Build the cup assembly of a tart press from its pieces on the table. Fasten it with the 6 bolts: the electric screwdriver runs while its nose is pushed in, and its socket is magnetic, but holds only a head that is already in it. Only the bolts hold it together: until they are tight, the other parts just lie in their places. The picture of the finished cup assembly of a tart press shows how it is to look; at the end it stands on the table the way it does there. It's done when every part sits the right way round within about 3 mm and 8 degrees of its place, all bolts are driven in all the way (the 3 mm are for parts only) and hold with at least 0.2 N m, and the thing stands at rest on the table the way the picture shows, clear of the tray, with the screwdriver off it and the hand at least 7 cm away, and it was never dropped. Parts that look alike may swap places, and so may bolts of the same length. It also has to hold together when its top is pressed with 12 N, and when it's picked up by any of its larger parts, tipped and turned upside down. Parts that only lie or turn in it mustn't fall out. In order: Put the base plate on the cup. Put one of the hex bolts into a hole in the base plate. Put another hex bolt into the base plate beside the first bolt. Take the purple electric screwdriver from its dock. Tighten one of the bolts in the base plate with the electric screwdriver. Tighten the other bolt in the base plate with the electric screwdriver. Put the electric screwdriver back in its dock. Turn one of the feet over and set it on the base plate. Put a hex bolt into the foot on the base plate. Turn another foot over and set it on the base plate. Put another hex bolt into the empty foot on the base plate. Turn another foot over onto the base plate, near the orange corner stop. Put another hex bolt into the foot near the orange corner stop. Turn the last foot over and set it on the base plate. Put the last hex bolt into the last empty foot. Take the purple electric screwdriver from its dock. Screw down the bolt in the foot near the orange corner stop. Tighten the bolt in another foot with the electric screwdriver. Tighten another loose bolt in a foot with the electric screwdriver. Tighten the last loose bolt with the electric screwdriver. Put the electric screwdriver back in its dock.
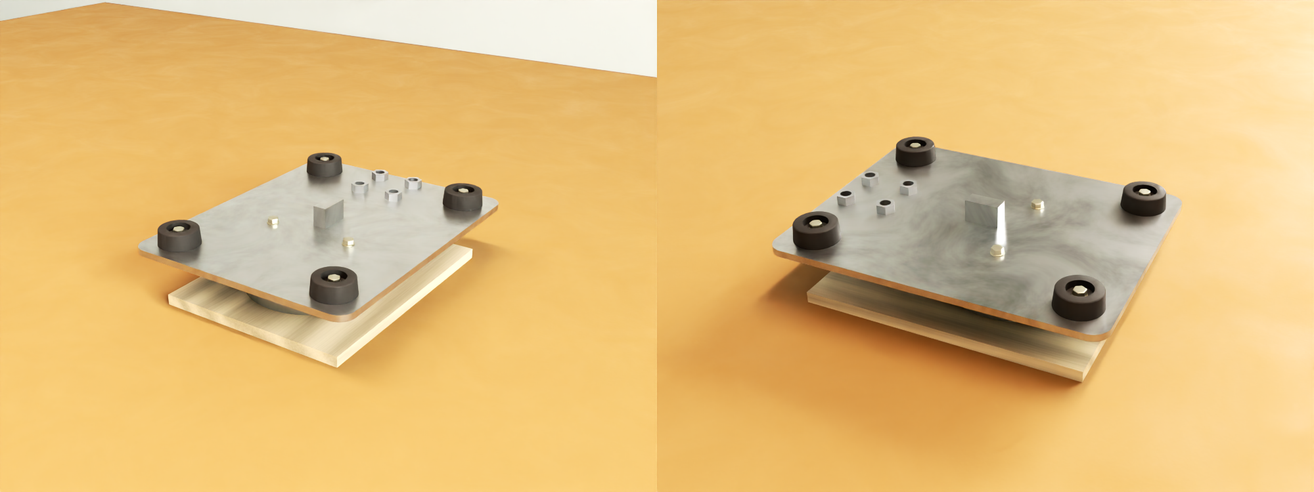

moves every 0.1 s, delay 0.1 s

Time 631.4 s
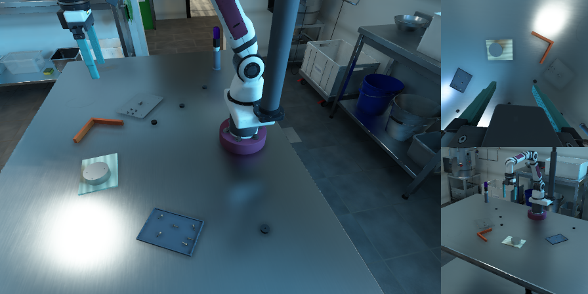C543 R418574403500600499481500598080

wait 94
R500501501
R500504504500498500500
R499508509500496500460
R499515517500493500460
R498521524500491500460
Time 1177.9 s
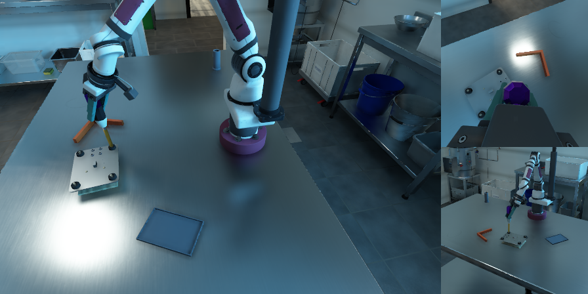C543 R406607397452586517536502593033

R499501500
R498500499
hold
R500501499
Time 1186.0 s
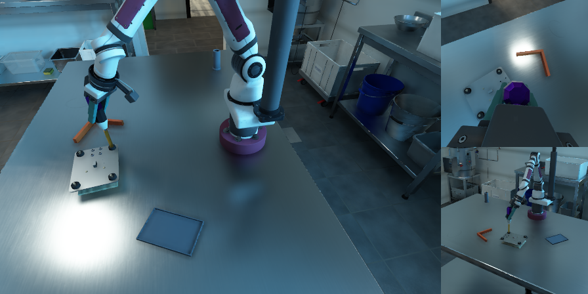C543 R406609397452586517536502593033

hold
R500503501
R500504501
hold
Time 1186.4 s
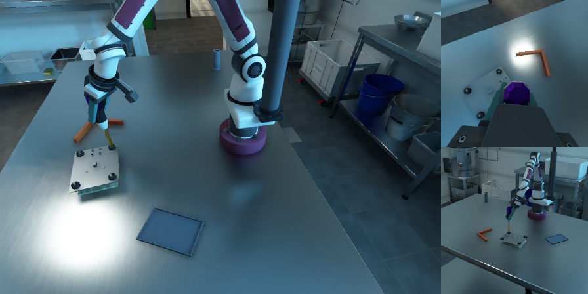C543 R406609397452586517536502593033

R500503500
hold
hold
R500504500
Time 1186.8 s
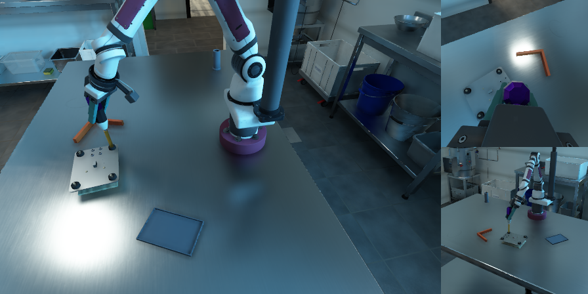C543 R406609397452586517536502593033

hold
R500504501
R500504501500501500500
hold
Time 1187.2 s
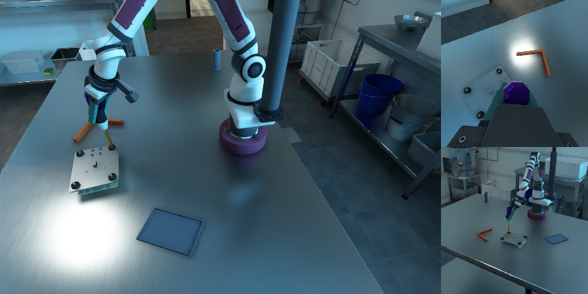C543 R406609397452586517536502593033

R500503500
hold
hold
R500504501
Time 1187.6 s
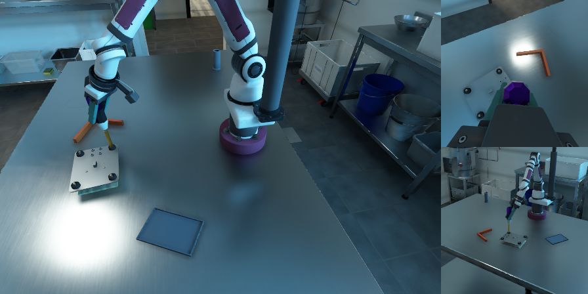C543 R406609397452586517536502593033

hold
hold
hold
R500503500
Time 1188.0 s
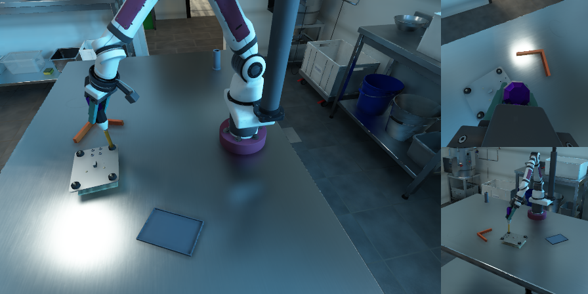C543 R406609397452586517536502593033

hold
hold
hold
hold
hold
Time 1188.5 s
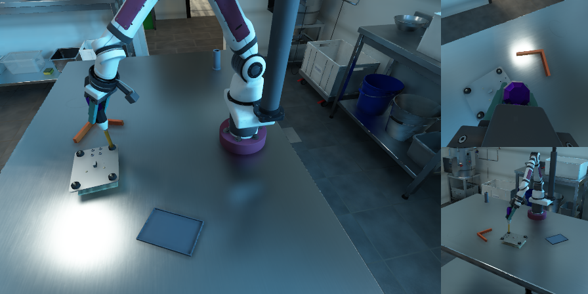C543 R406609397452586517536502593033

hold
hold
hold
hold
hold
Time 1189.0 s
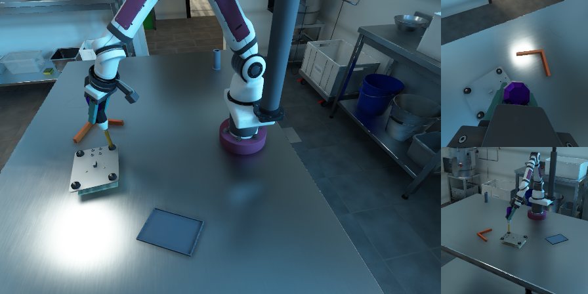C543 R406609397452586517536502593033

hold
hold
hold
hold
hold
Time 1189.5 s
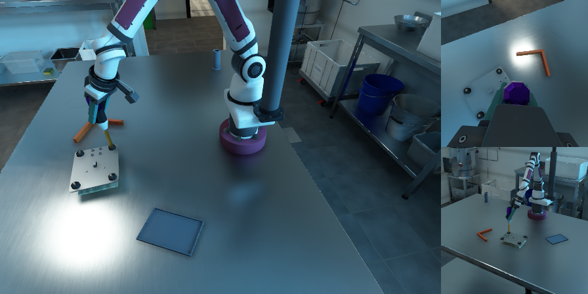C543 R406609397452586517536502593033

hold
hold
hold
hold
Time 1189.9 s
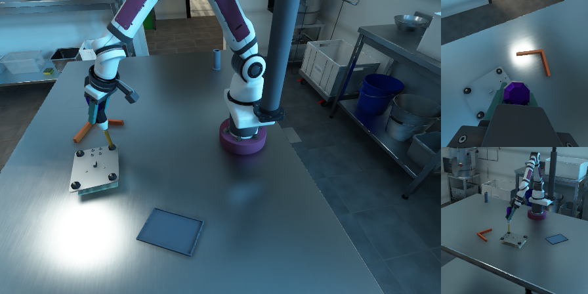C543 R406609397452586517536502593033

hold
hold
hold
hold
hold
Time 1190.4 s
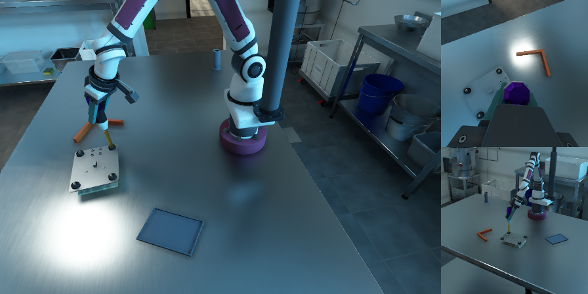C543 R406609397452586517536502593033

hold
hold
hold
hold
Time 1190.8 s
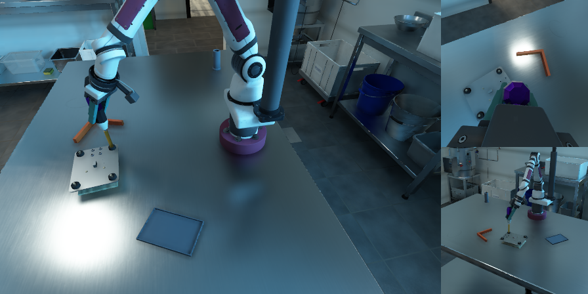C543 R406609397452586517536502593033

hold
hold
hold
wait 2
R500500501
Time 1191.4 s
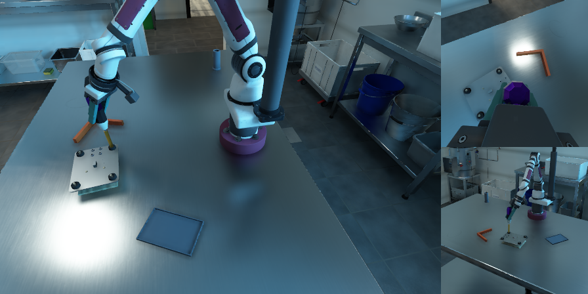C543 R406609397452586517536502593033

R500497501
R500496501
R500495500
R500492500
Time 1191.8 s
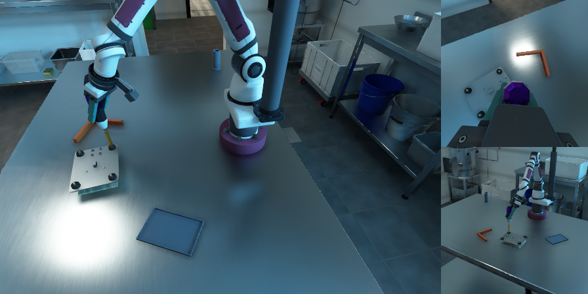C543 R406608397452586517536502593033

R501490500
R501491499
R501492496
R503492488
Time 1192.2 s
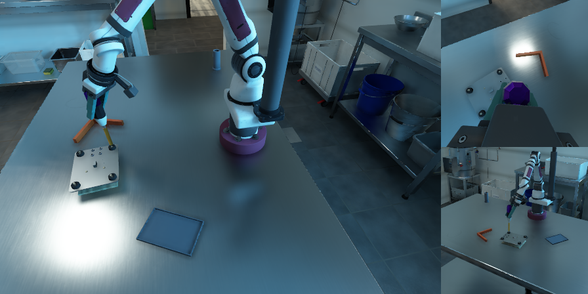C543 R407605397452586517536502593033

R505491477
R507492466
R509494458
R510497454
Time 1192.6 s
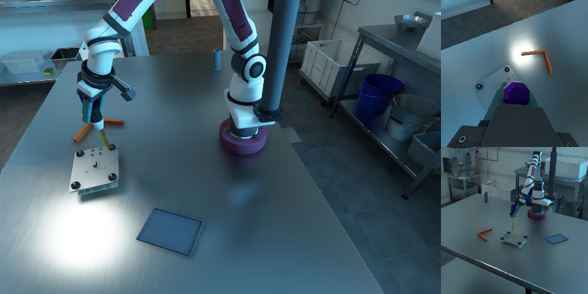C543 R409602386452586518536501593033

R509500455499500499500
R506502463
R504503474
R502503485
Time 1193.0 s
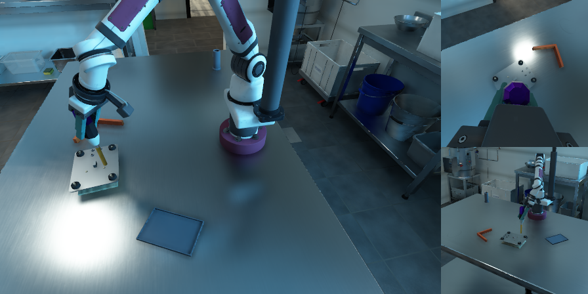C543 R412602370453586518537501593033

R501503493
hold
hold
hold
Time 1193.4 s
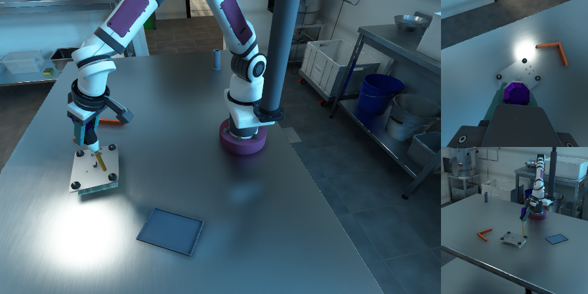C543 R413603367453587517537502593033

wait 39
R502499499
R504500498
R507502497
R509503496
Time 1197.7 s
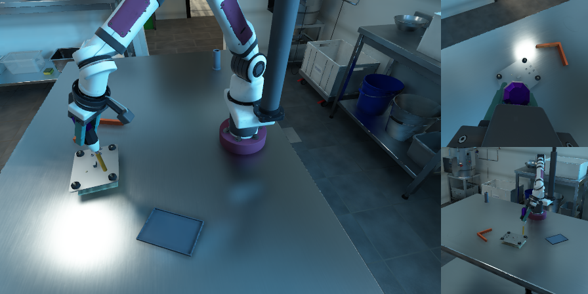C543 R413603367453587517537502593033

R509503496
R505502497
R502502499
hold
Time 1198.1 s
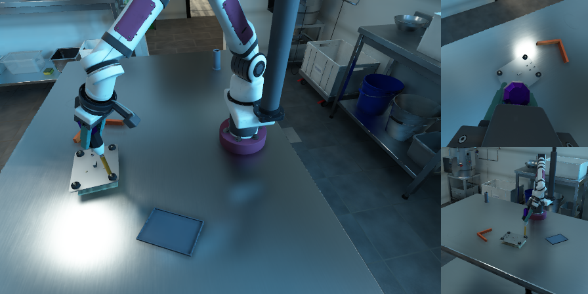C543 R416605365453586517537502593033

hold
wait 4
R500500500
R501501500
R501502500
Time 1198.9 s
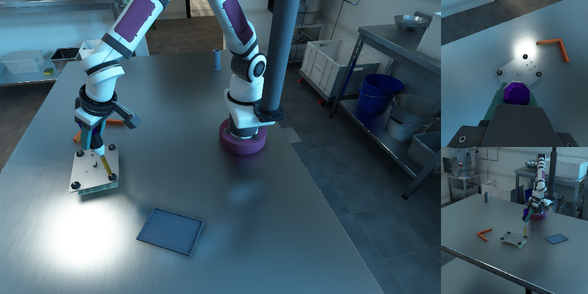C543 R416605365453587517537502593033

R500502500
R500501500
R500501499
hold
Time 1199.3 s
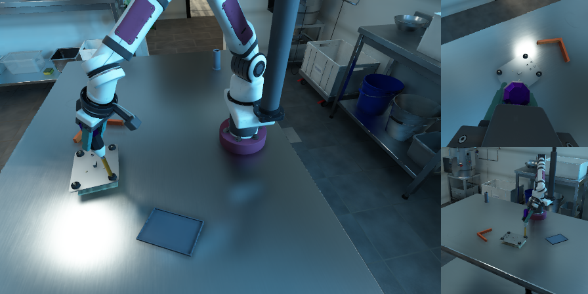C543 R416606365453587517537502593033

R501500499
R501501500
hold
R500500500
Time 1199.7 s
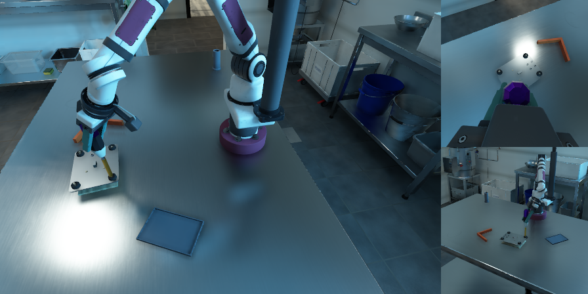C543 R417607365453587517537502593033

hold
hold
hold
hold
hold
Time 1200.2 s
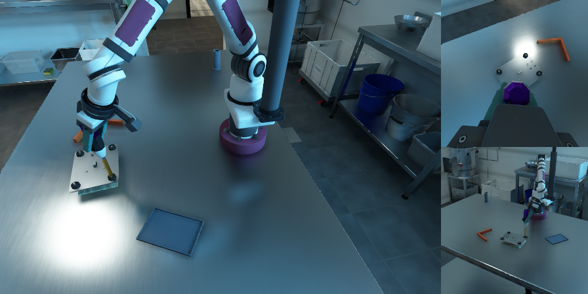C543 R417607365453587517537501593033

R499500500
hold
R499499499
R501499498
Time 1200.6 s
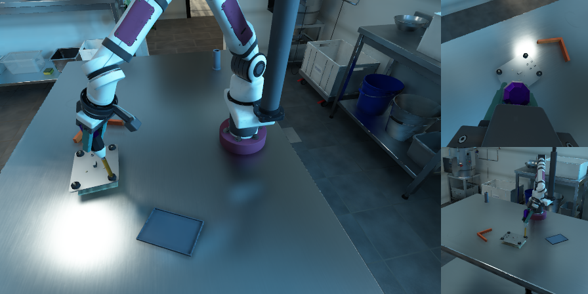C543 R416607365453587517537501593033

hold
R502500500
R501500501
hold
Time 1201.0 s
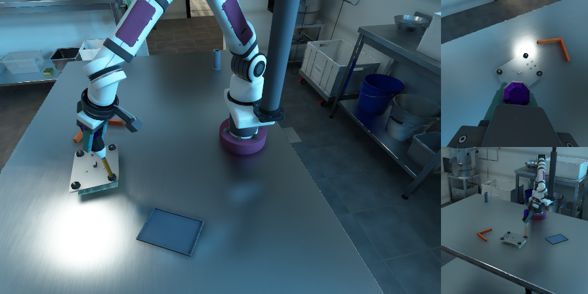C543 R417607365453586517536501593033

R500500501
R499500501
R499499500
R499499499
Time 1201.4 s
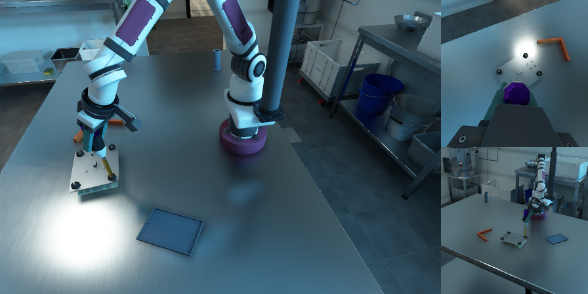C543 R417607365453587517537502593033

R499500498
hold
R500500499
R501500499
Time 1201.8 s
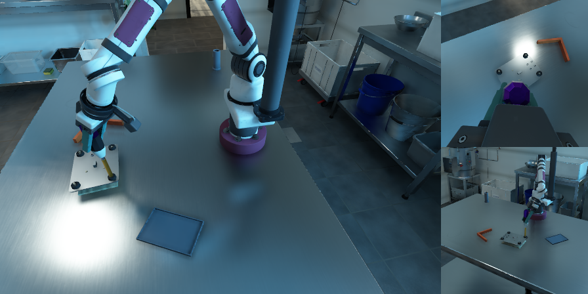C543 R416607365453587518537501593033

hold
R501500500
R500500501
hold
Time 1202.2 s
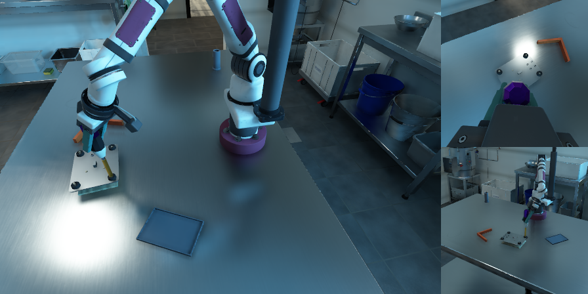C543 R417607365453586517536501593033

hold
hold
hold
hold
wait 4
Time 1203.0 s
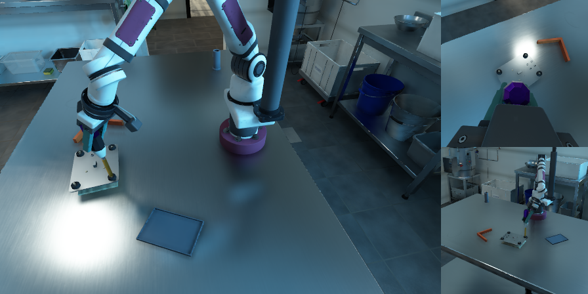C543 R417607365453586517537501593033

R500502499
R500503499
R500504500
R500504500
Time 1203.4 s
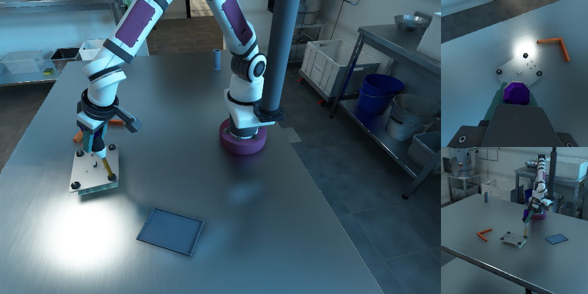C543 R417607365453586518537501593033

R499504500
hold
hold
hold
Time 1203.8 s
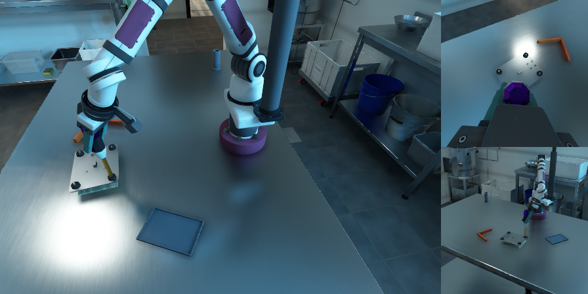C543 R417608365453587517537501593033

hold
hold
hold
hold
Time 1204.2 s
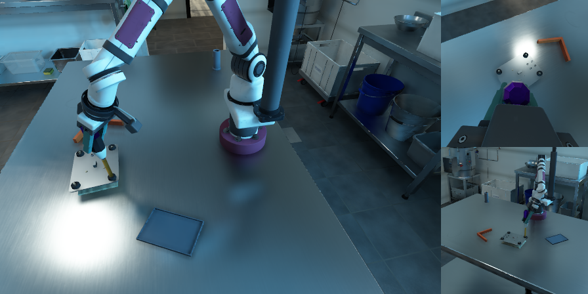C543 R417608365453587517536501593033

R500501500
R500500500
R500499500
R499499500
